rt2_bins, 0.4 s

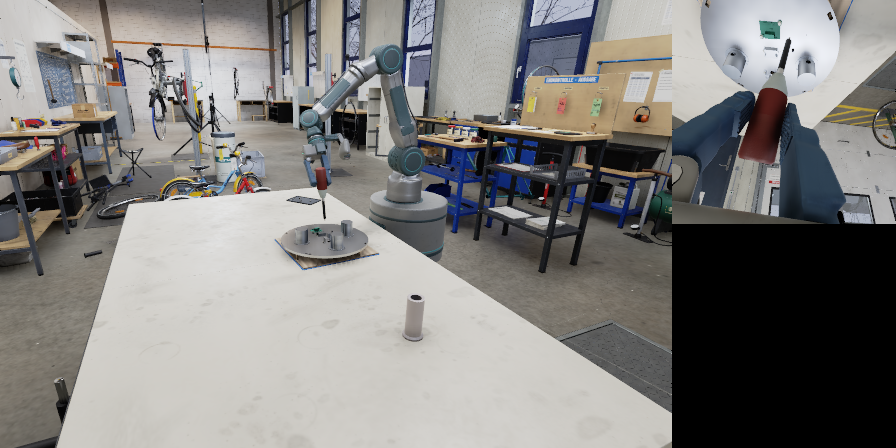R 447 131 218, -1 61 -79, -99 11 9, 37. Base. Camera 941 1381 530, -37 -87 -33, -92 39 1

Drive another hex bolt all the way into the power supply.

0 131 160 111 132 114 146 177 128 128 128
